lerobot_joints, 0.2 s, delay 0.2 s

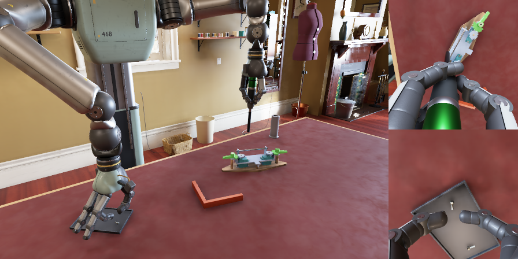R joints 82 28 -126 88 -49 -11 -142, 518 -199 791, 8 -4 -100, 38 -92 7, 14, tips 0 -16 129, 23 102 129, 0 15 131, -23 101 131. L joints 111 64 -118 112 -78 5 -43, 466 366 1029, 0 0 -100, 100 0 0, 22, tips 0 10 144, 23 4 140, 0 -30 148, -23 3 140. Torso joints 833. Base. Camera 1124 -318 1256, -79 50 -35, 54 84 -2
{"right_j1.pos": 82.0, "right_j2.pos": 27.7, "right_j3.pos": -126.3, "right_j4.pos": 87.9, "right_j5.pos": -49.1, "right_j6.pos": -11.3, "right_j7.pos": -141.8, "right_grip.pos": 11, "right_thumb_x.pos": 0.0, "right_thumb_y.pos": -16.3, "right_thumb_z.pos": 128.8, "right_index_x.pos": 23.0, "right_index_y.pos": 102.2, "right_index_z.pos": 128.9, "right_middle_x.pos": 0.0, "right_middle_y.pos": 15.0, "right_middle_z.pos": 130.8, "right_ring_x.pos": -23.0, "right_ring_y.pos": 101.1, "right_ring_z.pos": 130.6, "left_j1.pos": 110.5, "left_j2.pos": 63.8, "left_j3.pos": -117.9, "left_j4.pos": 112.0, "left_j5.pos": -77.9, "left_j6.pos": 4.8, "left_j7.pos": -43.3, "left_grip.pos": 18, "left_thumb_x.pos": 0.0, "left_thumb_y.pos": 10.5, "left_thumb_z.pos": 144.4, "left_index_x.pos": 23.0, "left_index_y.pos": 3.6, "left_index_z.pos": 140.2, "left_middle_x.pos": 0.0, "left_middle_y.pos": -29.7, "left_middle_z.pos": 148.0, "left_ring_x.pos": -23.0, "left_ring_y.pos": 3.1, "left_ring_z.pos": 140.4, "t1.pos": 833.4, "forward.pos": 0.0, "left.pos": 0.0, "turn_left.pos": 0.0}

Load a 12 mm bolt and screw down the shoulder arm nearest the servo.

{"right_j1.pos": 80.7, "right_j2.pos": 27.2, "right_j3.pos": -126.6, "right_j4.pos": 86.4, "right_j5.pos": -48.0, "right_j6.pos": -11.5, "right_j7.pos": -142.5, "right_grip.pos": 9, "right_thumb_x.pos": 0.0, "right_thumb_y.pos": -15.3, "right_thumb_z.pos": 128.8, "right_index_x.pos": 23.0, "right_index_y.pos": 102.3, "right_index_z.pos": 128.8, "right_middle_x.pos": 0.0, "right_middle_y.pos": 14.0, "right_middle_z.pos": 130.8, "right_ring_x.pos": -23.0, "right_ring_y.pos": 102.6, "right_ring_z.pos": 129.2, "left_j1.pos": 110.6, "left_j2.pos": 63.8, "left_j3.pos": -117.9, "left_j4.pos": 112.0, "left_j5.pos": -78.0, "left_j6.pos": 4.9, "left_j7.pos": -43.3, "left_grip.pos": 6, "left_thumb_x.pos": 0.0, "left_thumb_y.pos": -12.4, "left_thumb_z.pos": 132.1, "left_index_x.pos": 23.0, "left_index_y.pos": 2.9, "left_index_z.pos": 140.3, "left_middle_x.pos": 0.0, "left_middle_y.pos": 6.5, "left_middle_z.pos": 134.9, "left_ring_x.pos": -23.0, "left_ring_y.pos": 3.3, "left_ring_z.pos": 140.4, "t1.pos": 833.4, "forward.pos": -0.1, "left.pos": 0.0, "turn_left.pos": 0.0}
